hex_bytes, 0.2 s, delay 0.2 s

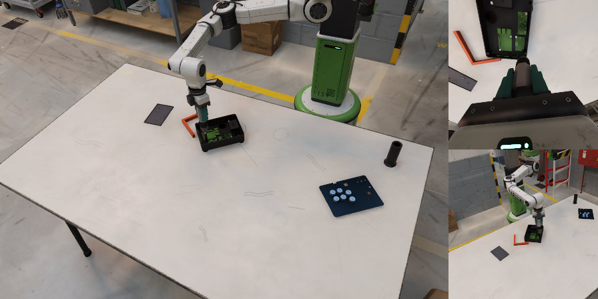R -176 934 1080, 0 100 -1, 50 0 -87, 33. Base. Camera 1897, -7 73 68, 100 9 0

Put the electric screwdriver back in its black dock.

800800800800800800FFF800800800
